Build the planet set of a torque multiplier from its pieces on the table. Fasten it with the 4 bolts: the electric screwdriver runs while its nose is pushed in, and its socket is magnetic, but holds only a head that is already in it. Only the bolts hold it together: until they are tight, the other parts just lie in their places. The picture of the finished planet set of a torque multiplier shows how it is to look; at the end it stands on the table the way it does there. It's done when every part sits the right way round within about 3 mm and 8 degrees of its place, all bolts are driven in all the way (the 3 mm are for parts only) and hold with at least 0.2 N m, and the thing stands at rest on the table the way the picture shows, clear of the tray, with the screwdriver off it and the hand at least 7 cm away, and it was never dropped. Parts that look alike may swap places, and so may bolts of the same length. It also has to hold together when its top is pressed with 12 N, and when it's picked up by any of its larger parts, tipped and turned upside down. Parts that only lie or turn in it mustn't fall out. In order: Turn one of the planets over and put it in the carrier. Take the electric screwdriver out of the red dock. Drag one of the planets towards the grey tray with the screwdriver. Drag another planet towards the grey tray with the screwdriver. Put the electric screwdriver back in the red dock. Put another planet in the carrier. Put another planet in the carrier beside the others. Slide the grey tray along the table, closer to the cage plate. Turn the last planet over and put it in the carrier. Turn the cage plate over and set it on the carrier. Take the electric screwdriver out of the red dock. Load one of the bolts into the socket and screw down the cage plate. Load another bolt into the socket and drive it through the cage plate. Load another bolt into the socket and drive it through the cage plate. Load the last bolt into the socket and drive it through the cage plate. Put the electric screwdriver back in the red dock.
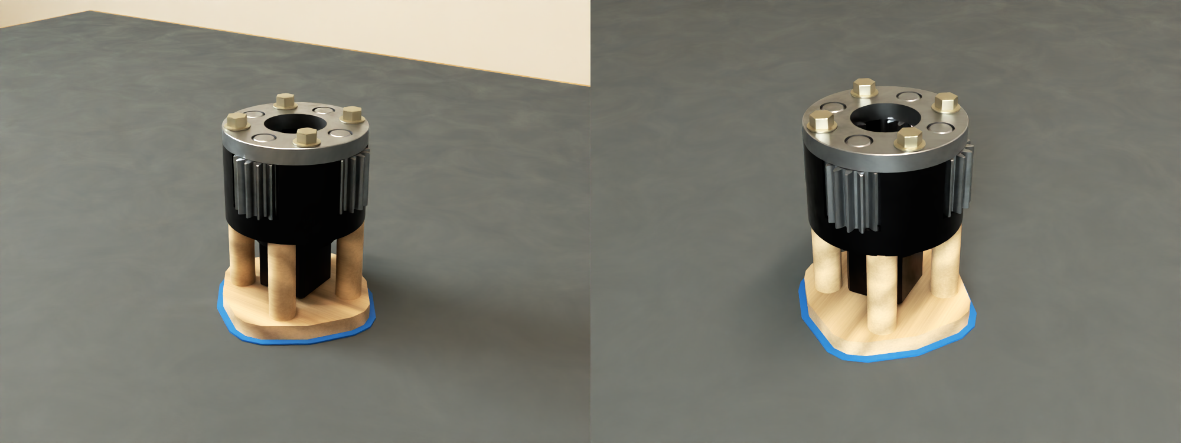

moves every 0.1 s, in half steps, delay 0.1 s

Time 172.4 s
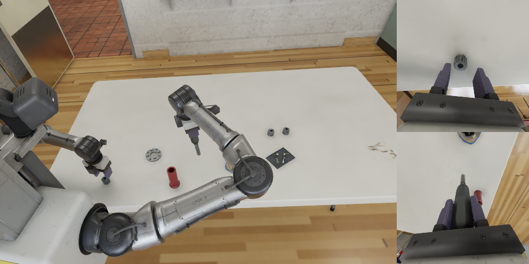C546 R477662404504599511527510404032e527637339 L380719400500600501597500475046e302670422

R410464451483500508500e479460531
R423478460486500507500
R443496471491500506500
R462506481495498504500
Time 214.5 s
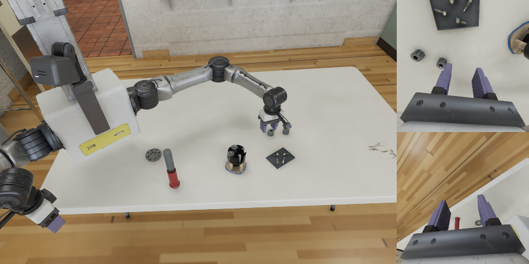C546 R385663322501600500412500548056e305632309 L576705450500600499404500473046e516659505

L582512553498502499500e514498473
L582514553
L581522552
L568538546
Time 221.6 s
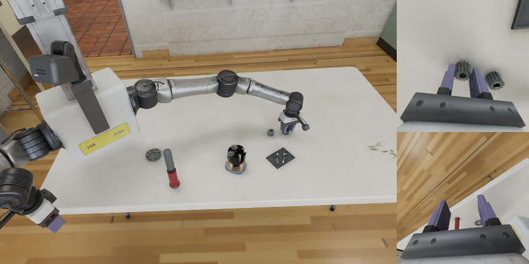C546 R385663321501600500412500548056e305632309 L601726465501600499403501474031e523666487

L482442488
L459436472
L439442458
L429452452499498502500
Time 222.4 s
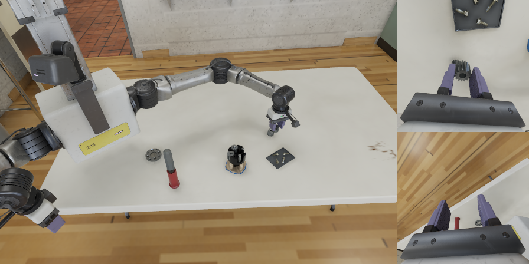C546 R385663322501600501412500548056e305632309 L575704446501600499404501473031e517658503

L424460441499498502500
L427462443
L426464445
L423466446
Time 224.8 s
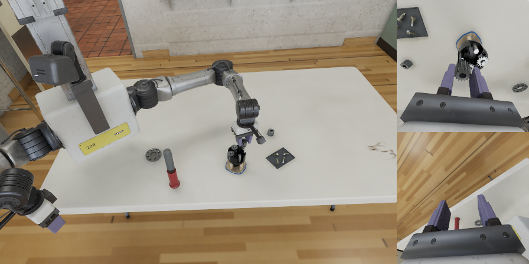C546 R385663321501600500412501548056e305631309 L537694419501600499404501471032e520658498

Re502508501
Le499492502
Re500506500
hold
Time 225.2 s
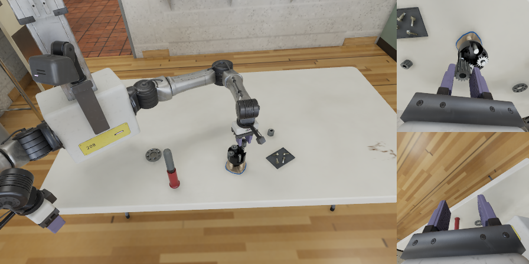C546 R385663321501600500412500548056e305631309 L537694419501600499404501471032e520658498

hold
hold
hold
hold
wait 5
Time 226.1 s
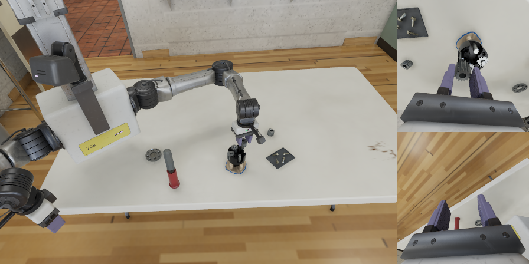C546 R385663322501600500412500548056e305632309 L537694419501600499404501471032e520659497

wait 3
L500504500
L503518499
L503530499
L503530499
L503526499
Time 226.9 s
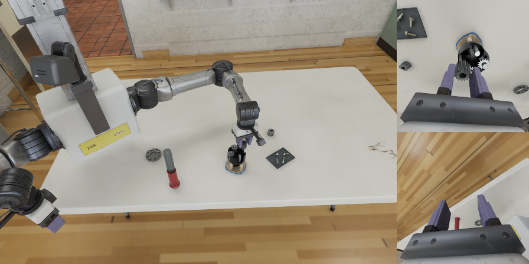C546 R385663322501600500412500548056e305632309 L538698419501600499404501471032e520660498

L503528499
L498532499
L500534500
L500530500
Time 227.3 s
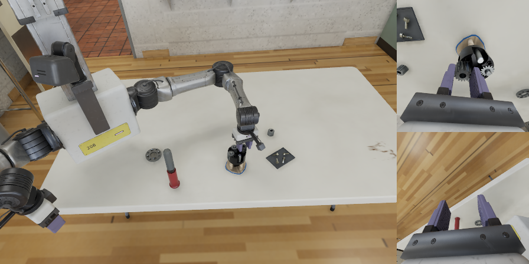C546 R385663322501600500412500548056e305632309 L538705419501600499404501471032e520661498

hold
L500502500
hold
hold
hold
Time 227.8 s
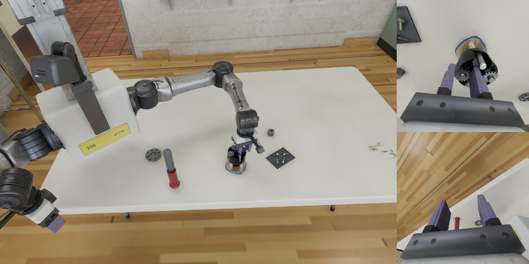C546 R385663322501600500412500548056e305632309 L538708419501600499404501471032e520661498

L500500500500500500514
L500500500500500500507
hold
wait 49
L507486500500502500505
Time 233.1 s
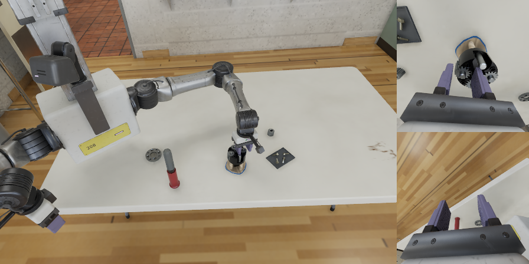C546 R385663322501600500412500548056e305632309 L538708419501600499404501471039e520661498

L516462501500506500500
L540460505500522500512
L571482509500544500500
L586504512500562500522
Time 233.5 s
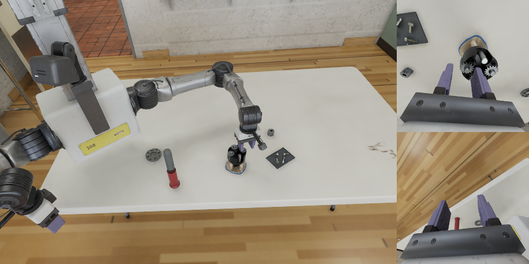C546 R385663322501600500412500548056e305632309 L547702420500600499401500488049e520660497

L581516509500570500500
L575522507501572498515
L572526508499572497500
L573528511498572499514
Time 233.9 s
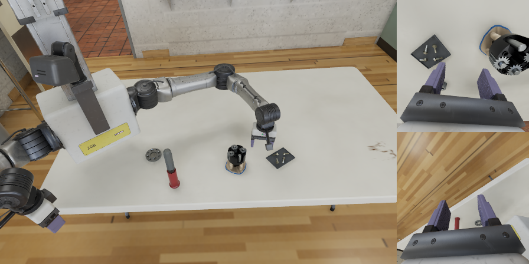C546 R385663321501600500412500548056e305632309 L564706422500600499408500540073e522662492

L576528513500572500500e509504470
L577530511501570498511
L578536509499564497500
L563546507499548497500
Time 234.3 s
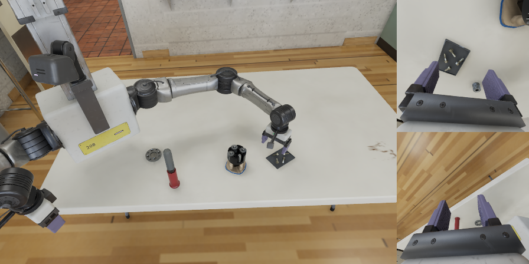C546 R385663322501600500412500548056e305632309 L578711424499600499435500576092e524664484

L538548504501526498500
L518538502501510498500
L504518501
hold
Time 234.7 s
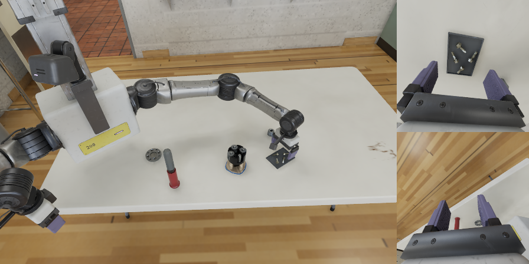C546 R385663321501600500412500548056e305632309 L586720424499600499450500586092e525667480

hold
hold
L500502500
hold
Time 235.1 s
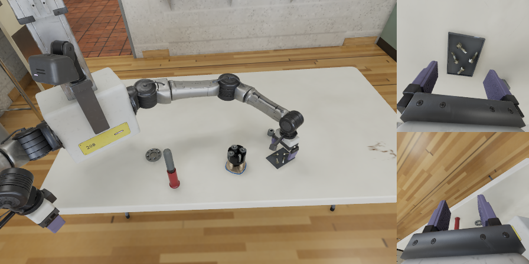C546 R385663322501600500412500548056e305632309 L586720424499600499449500586092e525667480

hold
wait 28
L500506500
L498526499500498500500
L497546498
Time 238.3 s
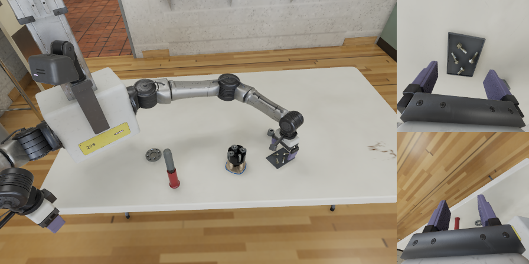C546 R385663322501600500412500548056e305632309 L586721424499600499449500586092e525668480

L497550498500498500500
L498542499500498500500
L501534498
L503526499
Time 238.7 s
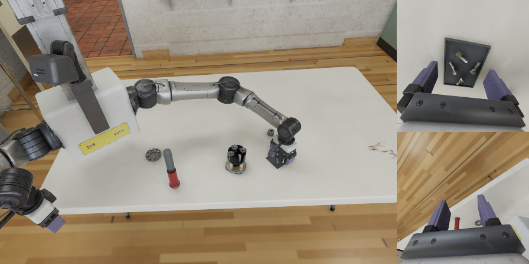C546 R385663322501600500412500548056e305632309 L585731424499600499448500585092e525671478

L501514498
hold
hold
L501500503500500500473
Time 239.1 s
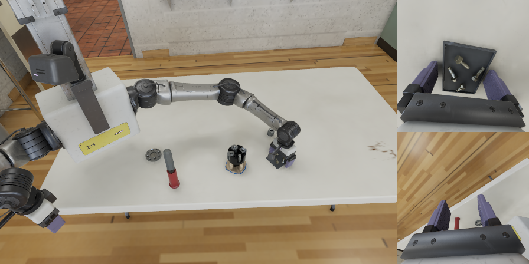C546 R385663322501600500412500548056e305632309 L585734424499600499448500585092e525672477

hold
L500500500
hold
hold
